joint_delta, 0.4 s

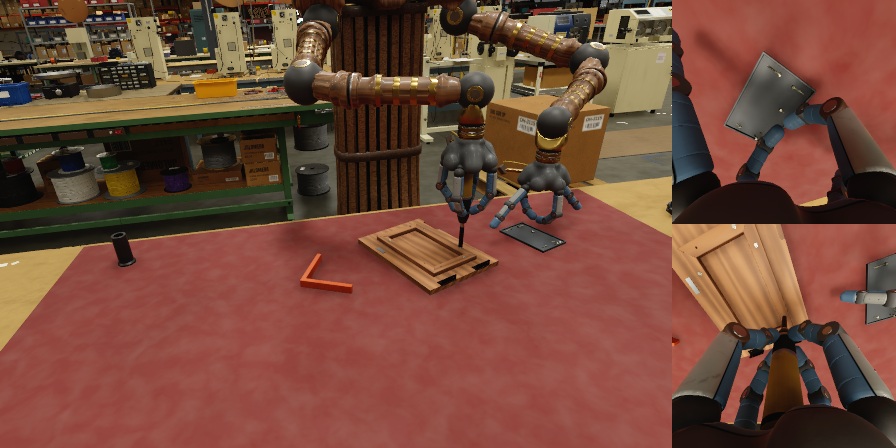R joints 21 73 -89 85 74 -89 20, 716 4 150, -1 0 -100, 71 70 0, 24, tips 0 -22 178, 24 -3 178, 4 21 177, -19 3 178. L joints 54 72 -107 101 69 -77 61, 641 270 41, 0 0 -100, -99 -15 0, 5, tips 0 13 163, 146 0 157, 0 -12 163, -146 0 157. Torso joints 363. Base. Camera 1594 -454 589, -89 13 -44, 17 98 -5

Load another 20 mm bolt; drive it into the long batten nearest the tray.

R500496498496495503498486t499526484i463502475m496464475r537495473 L499500500499500500499501t500500500i499500501m500500500r501500500 B500500500
